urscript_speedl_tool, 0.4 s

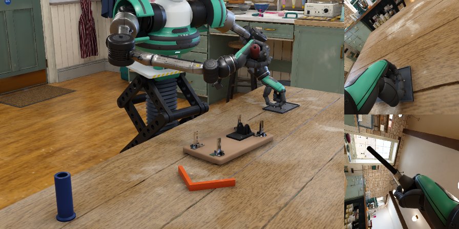R 334 302 1515, 97 16 -18, 24 -67 70, 0, tips 36 62 103, 20 36 70, 5 35 71, -9 31 68, -22 29 67. L 426 585 1880, -2 100 -7, -92 1 39, 0, tips 18 -40 105, 19 -54 107, 7 -44 65, -10 -42 58, -22 -41 53. Base. Camera 594, 0 31 95, 100 1 0

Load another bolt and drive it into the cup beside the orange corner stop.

speedl(in_tool([0.000, 0.000, 0.000, 0.00, 0.00, 0.00]), a=5) # right
rq_move(255) # right
set_thumb([0.000, 0.000, 0.000]) # right
set_index([0.000, 0.000, 0.000]) # right
set_middle([0.000, 0.000, 0.000]) # right
set_ring([0.000, 0.000, 0.000]) # right
set_little([0.000, 0.000, 0.000]) # right
speedl(in_tool([0.002, 0.000, -0.029, 0.00, 0.00, 0.00]), a=5) # left
rq_move(254) # left
set_thumb([0.000, 0.000, 0.000]) # left
set_index([0.000, 0.000, 0.000]) # left
set_middle([0.000, 0.000, 0.002]) # left
set_ring([0.000, 0.003, 0.001]) # left
set_little([0.000, 0.000, 0.000]) # left
set_base([0.000, 0.000, 0.000])
